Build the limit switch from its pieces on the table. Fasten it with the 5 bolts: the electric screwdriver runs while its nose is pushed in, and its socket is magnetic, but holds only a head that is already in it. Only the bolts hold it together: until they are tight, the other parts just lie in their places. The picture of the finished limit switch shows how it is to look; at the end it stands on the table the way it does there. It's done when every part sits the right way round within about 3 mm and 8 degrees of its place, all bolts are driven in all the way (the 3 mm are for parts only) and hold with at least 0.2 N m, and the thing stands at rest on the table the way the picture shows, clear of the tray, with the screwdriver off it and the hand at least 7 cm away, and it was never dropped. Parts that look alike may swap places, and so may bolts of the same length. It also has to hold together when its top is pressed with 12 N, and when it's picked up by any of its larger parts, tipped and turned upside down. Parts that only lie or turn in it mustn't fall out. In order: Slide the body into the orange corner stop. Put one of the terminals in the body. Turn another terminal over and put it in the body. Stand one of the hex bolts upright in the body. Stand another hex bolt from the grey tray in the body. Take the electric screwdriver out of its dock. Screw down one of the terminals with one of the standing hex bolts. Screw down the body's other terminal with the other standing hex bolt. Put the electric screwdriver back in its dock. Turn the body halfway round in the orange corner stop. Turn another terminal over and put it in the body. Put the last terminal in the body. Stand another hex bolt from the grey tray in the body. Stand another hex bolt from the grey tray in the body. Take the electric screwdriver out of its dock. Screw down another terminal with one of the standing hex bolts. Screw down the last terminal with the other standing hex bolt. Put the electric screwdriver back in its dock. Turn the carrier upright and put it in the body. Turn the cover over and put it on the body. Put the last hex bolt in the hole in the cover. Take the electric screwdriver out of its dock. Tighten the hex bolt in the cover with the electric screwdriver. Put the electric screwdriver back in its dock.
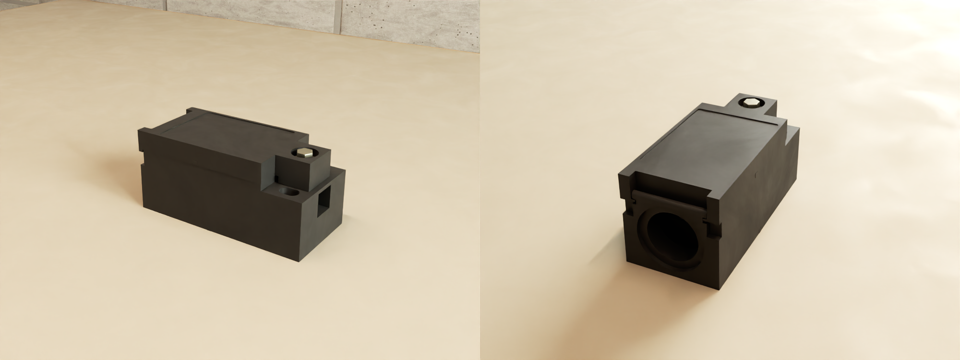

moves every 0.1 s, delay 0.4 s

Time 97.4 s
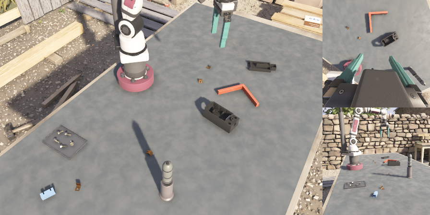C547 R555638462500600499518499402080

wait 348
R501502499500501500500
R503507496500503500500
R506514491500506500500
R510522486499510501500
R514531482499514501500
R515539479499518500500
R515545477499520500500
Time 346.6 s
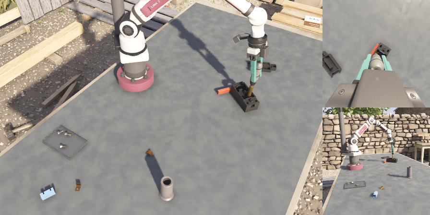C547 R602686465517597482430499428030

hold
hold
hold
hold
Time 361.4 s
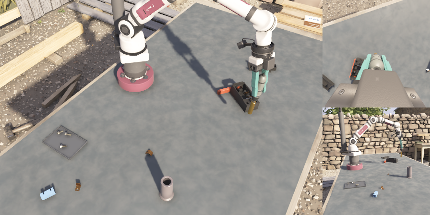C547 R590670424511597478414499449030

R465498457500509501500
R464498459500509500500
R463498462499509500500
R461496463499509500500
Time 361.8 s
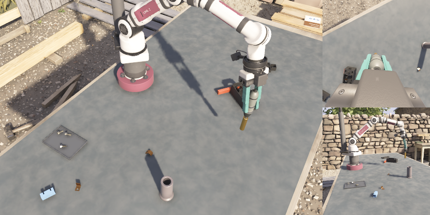C547 R577668404509597477408499461030

R458496463499509500500
R455496464499510500500
R454497466499510501500
R454497469500509501500
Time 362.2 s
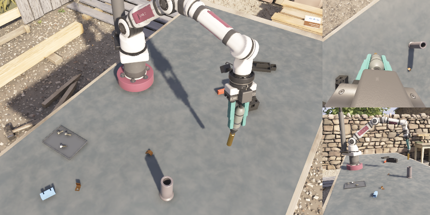C547 R562668386505597476403499474030

R454496472499509500500
R452496475499509500500
R452496477499509500500
R455496480500508500500
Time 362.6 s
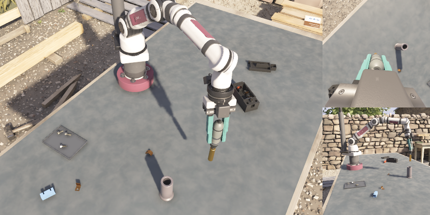C547 R543666371502597475401499488030

R461496484500507501500
R472498489500505501500
R483499494499503500500
R491499497
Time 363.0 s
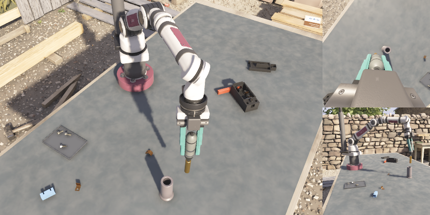C547 R522665360499597475400499501030

hold
hold
hold
hold
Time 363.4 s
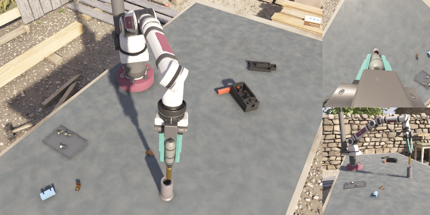C547 R510664355497597475400499508030

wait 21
R500500500
R500502500
R500505500
R500508500
R500512500
R500516500
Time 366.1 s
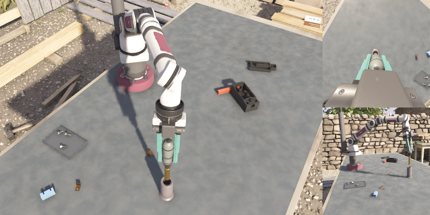C547 R509664355497597474400499508030

R500520500
R500523500
R500525501
R500524501
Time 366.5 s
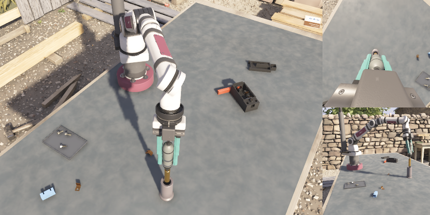C547 R509668355497597474400499508030

R500521501
R500516500
R500511500
R500506500
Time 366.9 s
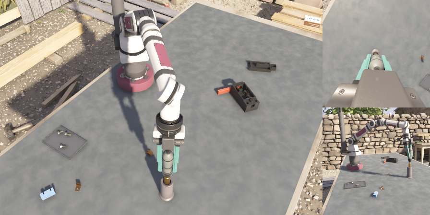C547 R509678355497597474400499508030

R500503501
hold
hold
hold
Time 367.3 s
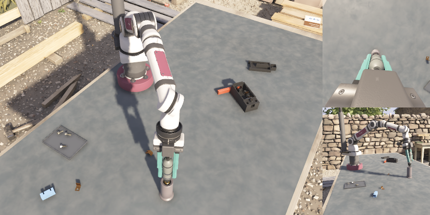C547 R509685355497597474400499508030

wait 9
R500501500
R500502500
R500503500
R500504500
R500505500
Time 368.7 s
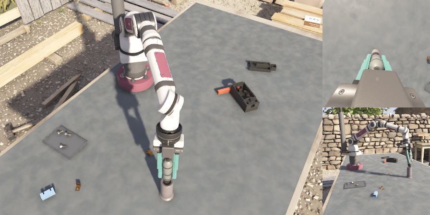C547 R509686355497597474400499508030

R500505500
R500504500
hold
R501501501
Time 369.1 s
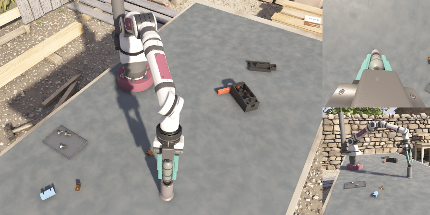C547 R509688355497597474400499508030

hold
hold
hold
hold
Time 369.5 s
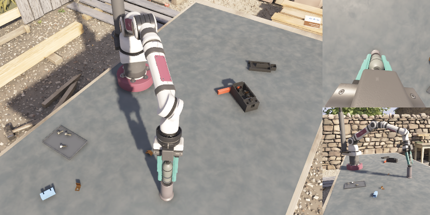C547 R509690355497596474400499508030

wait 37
R501501501501500500528
hold
hold
R500500501
hold
hold
R500499500
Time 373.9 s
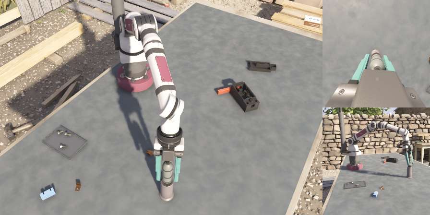C547 R509690355497597474400499508049

R500494501
R500488502
R501480504
R501473507
R502467511
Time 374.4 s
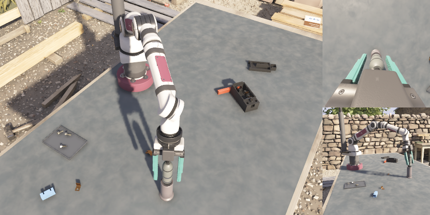C547 R509690355497597475400499508058

R505467515501499500500
R512475521503499500500
R519486526504498500522
R528498532505497500500
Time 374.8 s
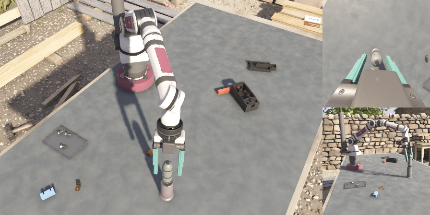C547 R509682357497597474400499508058

R534507537507496500500
R538512540507496500500
R539513541507496500500
R538514540507495501500
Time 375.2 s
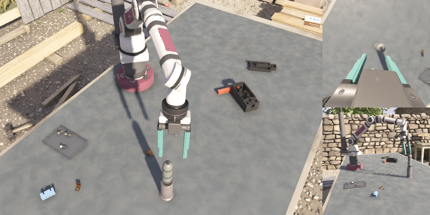C547 R514671365497597477400499506058

R537515539506495501500
R537516540506495500500
R537515542506496500500
R537515543505495501500
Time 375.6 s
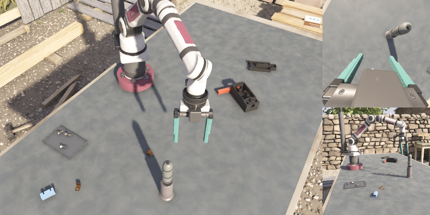C547 R530675381498599485400498501080

R536515544504495501500
R535514544504495500500
R535514543504495500500
R535514542504495500500
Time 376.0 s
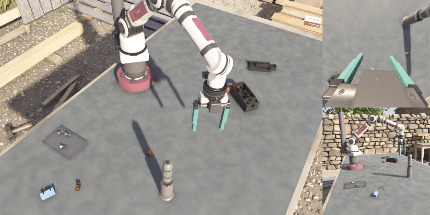C547 R545681398497600492400497494080

R534514542503495500500
R533514543503495500500
R533514544503495500500
R533515544502496499500
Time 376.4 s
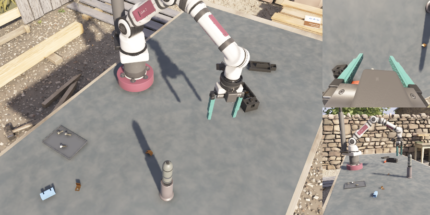C547 R560687416496600496401496486080

R532515544502496499500
R532514545502495498500
R531512545501495498500
R528512541501496498500
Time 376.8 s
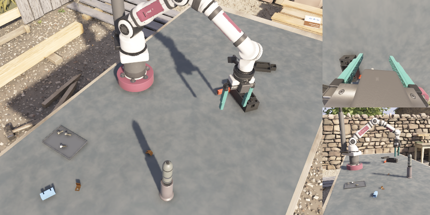C547 R574693434495600500402495479080

R524511535501497498500
R519508525501498497500
R513505516501498498500
hold
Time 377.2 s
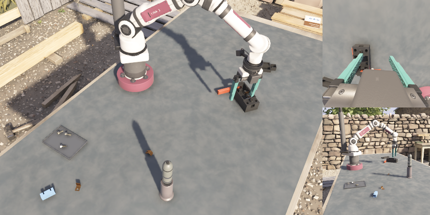C547 R588699453496600500404496472080

R502501502500500499500
hold
R500500501
hold
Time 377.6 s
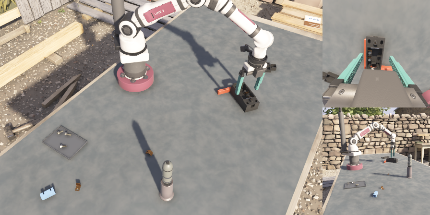C547 R596702464498600501405498469080

hold
hold
hold
hold
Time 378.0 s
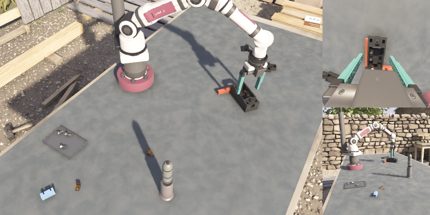C547 R596702464499600501405499469080

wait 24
R500503500
R500513502
R499527504499500500500
R498529505
R499516503
hold
R500500500
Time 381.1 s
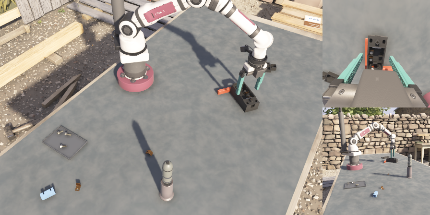C547 R596704465499600501405499469080

hold
hold
hold
hold
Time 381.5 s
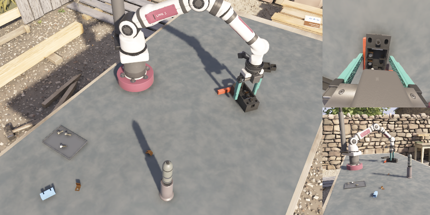C547 R596712466499600500405499469080

R500500500499500500500
hold
hold
hold
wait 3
